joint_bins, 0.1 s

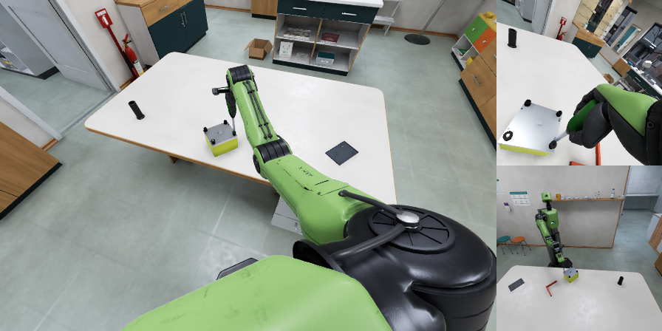R joints 51 4 60 -74 6, 735 -202 996, 0 2 -100, 99 -14 0, 28, tips 15 24 124, 24 66 125, 6 67 126, -10 43 56. Torso joints 762. Base. Head -22 56. Camera 117 -27 1505, 52 -21 -83, -38 -93 0

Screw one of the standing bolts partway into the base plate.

128 128 128 128 128 34 128 128 128 128 128 128 128 128 128 128 128 128 128 128 128 128 128 128
